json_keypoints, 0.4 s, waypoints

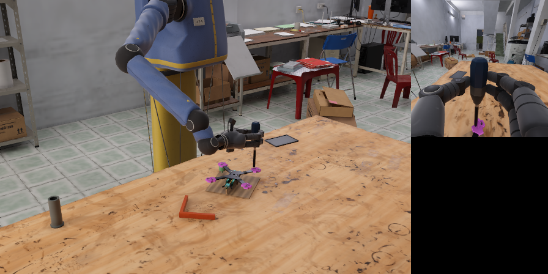R 844 -389 213, 0 99 -12, 100 0 -1, 28, tips 0 -28 176, 15 22 178, -15 22 178. Base. Camera 1926 -1694 893, -67 64 -38, 69 72 0
{"arm": {"points": [844.2, -508.2, 227.1, 820.0, -389.1, 212.8, 867.6, -389.0, 212.4], "thumb": [0.0, -28.1, 176.5], "index": [15.2, 22.0, 177.7], "middle": [-15.2, 22.2, 177.6]}, "base": [0.0, 0.0, 0.000]}

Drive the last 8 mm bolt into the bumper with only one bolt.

{"arm": {"points": [845.5, -506.8, 226.7, 828.4, -387.7, 212.7, 862.0, -387.6, 212.5], "thumb": [0.0, -4.2, 167.5], "index": [15.2, 3.3, 170.9], "middle": [-15.2, 4.2, 170.6]}, "base": [-0.1, 0.5, 0.000]}
